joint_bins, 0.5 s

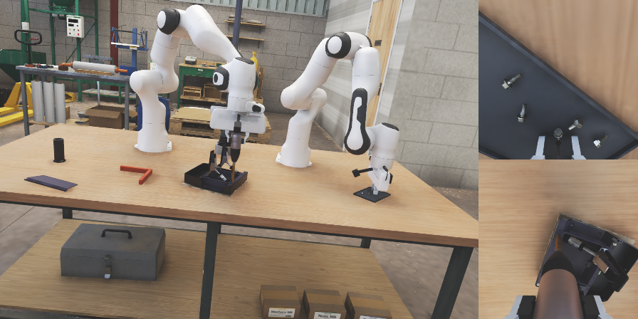R joints 52 21 -11 109 5 50 39, 532 53 212, 1 0 -100, -1 -100 0, 37. L joints -34 25 -7 145 14 10 30, 382 662 15, 0 0 -100, -99 11 0, 2. Camera 1781 46 527, -95 2 -30, -1 99 10

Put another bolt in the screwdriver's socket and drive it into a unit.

128 128 128 128 128 128 128 87 133 118 122 131 125 135 131 13
